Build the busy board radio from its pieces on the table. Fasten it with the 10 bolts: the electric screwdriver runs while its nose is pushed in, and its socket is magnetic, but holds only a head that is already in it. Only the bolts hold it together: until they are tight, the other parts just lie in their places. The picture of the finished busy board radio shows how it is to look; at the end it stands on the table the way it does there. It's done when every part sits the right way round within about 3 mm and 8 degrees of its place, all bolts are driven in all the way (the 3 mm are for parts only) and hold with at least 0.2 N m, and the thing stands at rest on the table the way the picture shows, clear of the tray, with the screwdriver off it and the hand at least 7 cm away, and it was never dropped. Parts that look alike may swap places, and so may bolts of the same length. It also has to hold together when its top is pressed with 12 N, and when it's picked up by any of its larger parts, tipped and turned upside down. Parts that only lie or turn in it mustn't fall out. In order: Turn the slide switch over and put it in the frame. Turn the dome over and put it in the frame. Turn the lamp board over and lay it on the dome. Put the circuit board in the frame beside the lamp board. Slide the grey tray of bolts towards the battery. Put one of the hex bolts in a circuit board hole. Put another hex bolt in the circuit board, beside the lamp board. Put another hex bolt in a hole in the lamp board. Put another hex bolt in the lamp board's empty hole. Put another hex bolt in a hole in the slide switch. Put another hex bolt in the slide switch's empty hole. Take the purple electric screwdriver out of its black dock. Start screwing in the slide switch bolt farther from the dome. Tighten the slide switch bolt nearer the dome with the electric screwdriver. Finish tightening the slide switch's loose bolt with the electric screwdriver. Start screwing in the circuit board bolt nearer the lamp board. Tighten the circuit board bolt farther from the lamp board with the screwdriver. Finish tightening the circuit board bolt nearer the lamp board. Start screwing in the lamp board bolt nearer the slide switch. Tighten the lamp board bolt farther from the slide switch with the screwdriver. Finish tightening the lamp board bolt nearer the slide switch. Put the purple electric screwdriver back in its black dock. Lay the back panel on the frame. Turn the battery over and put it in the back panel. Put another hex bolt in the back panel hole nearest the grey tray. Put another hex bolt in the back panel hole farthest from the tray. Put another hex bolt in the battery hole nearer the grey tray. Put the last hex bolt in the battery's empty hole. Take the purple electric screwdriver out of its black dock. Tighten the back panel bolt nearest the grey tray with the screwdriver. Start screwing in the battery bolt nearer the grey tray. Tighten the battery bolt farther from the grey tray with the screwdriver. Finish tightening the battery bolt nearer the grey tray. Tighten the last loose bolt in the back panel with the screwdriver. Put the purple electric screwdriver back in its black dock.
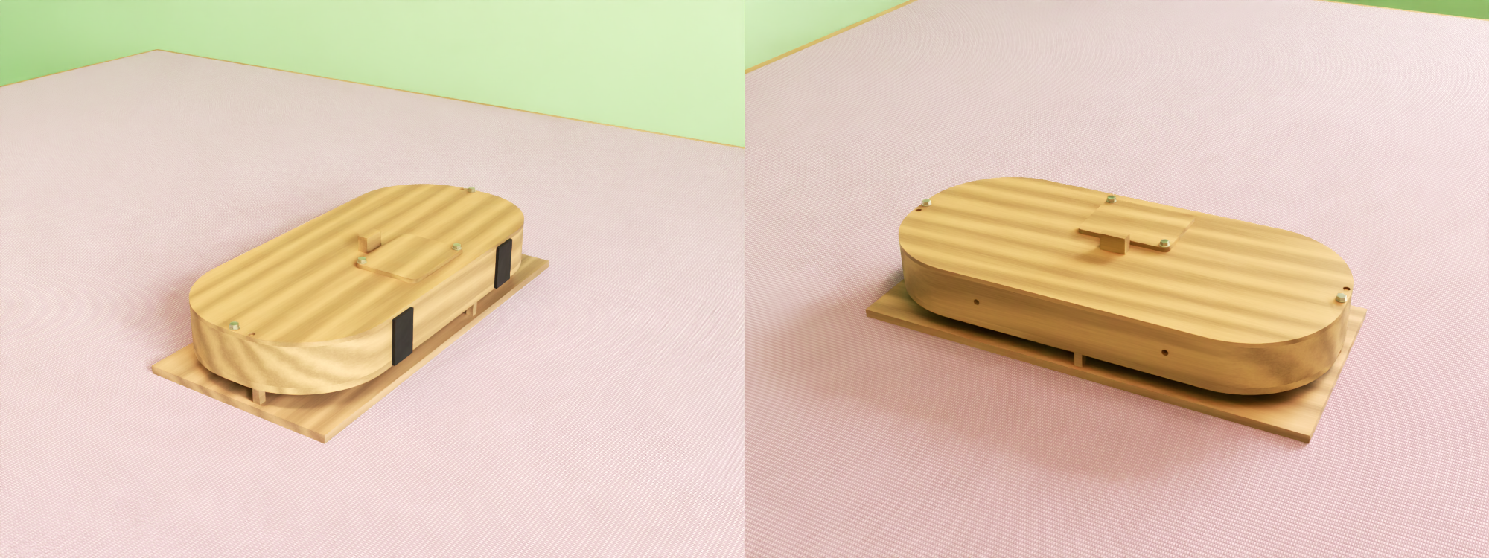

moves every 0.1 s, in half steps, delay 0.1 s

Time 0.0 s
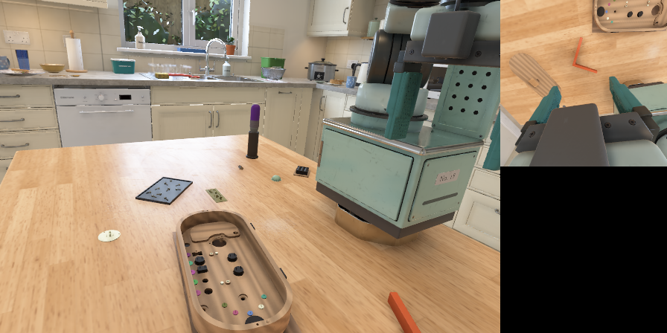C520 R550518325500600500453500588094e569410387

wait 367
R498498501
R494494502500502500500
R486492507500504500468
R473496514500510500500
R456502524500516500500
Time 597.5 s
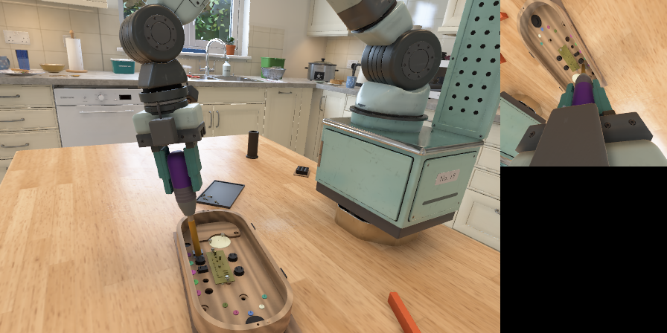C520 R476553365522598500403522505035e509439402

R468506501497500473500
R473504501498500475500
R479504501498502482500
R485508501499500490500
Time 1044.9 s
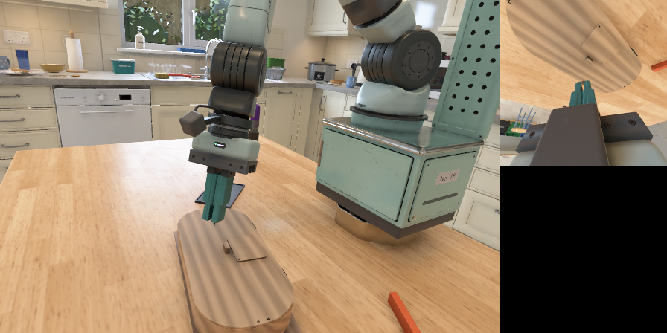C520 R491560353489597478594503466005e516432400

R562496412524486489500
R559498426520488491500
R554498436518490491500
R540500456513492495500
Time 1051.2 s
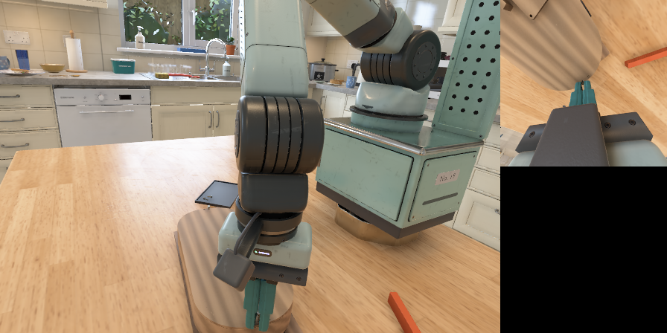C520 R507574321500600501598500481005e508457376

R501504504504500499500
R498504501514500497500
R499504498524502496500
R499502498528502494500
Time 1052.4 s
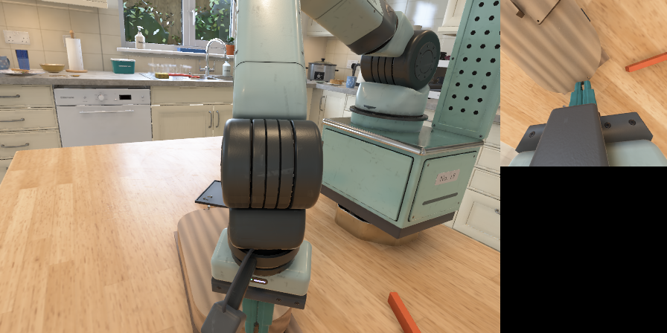C520 R507576320504597522598500480005e509465369

R500502500
hold
R500502500
hold
R501502502
R501504502
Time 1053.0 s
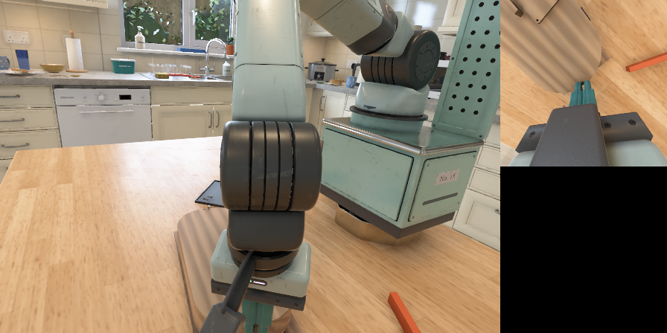C520 R507576320504598522598500480005e509465369

R498504501
hold
hold
R499502498
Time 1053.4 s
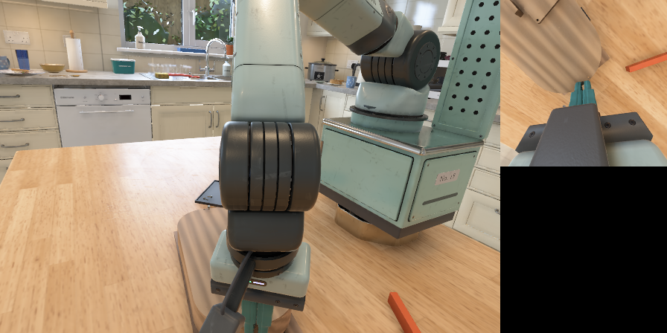C520 R507576320504597522598500480005e509465369

hold
R501502497
R502504499
hold
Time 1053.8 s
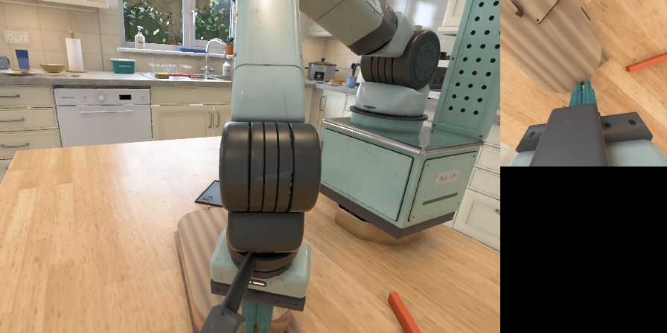C520 R507576320504597522598500480005e509465368

R502502499
R500502500
hold
hold
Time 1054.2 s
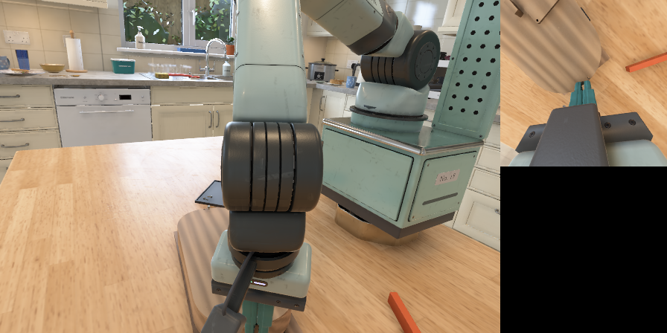C520 R507576320504597522598500480005e509465368

R500504500
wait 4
Re484516514
hold
hold
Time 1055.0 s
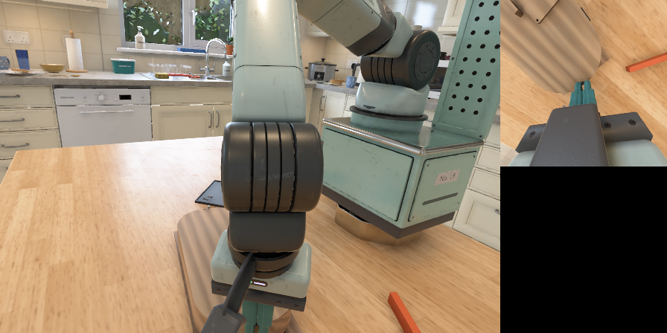C520 R507576320504597522598500480005e508466369

hold
hold
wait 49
R500502500500500500490
R500500500
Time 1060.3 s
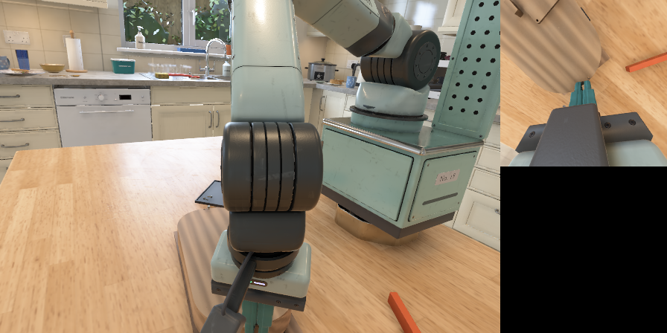C520 R507576320504597522598500480005e507467370

R500500500500500500515
R500500500500500500503
hold
R500498500
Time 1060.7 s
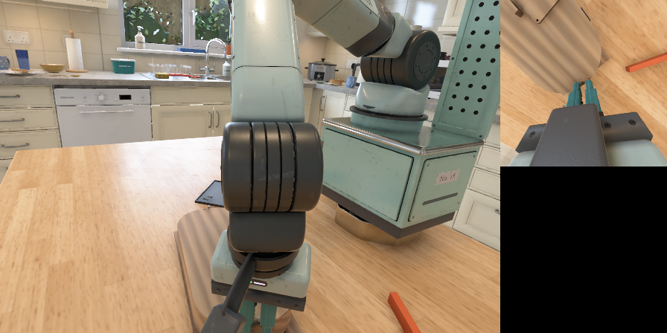C520 R507576320504597522598500480018e507467370

hold
R500498500500500500505
hold
hold
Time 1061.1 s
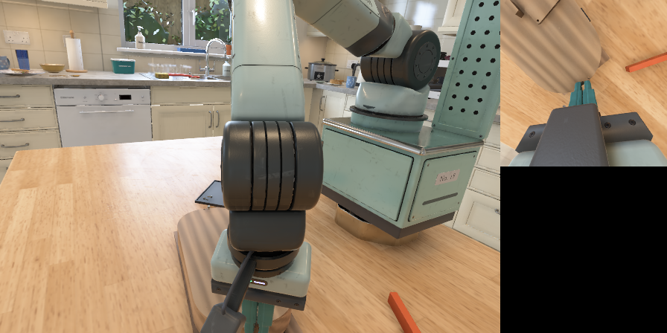C520 R507576320504597522598500480006e507467370

hold
hold
R500498500
R499494498
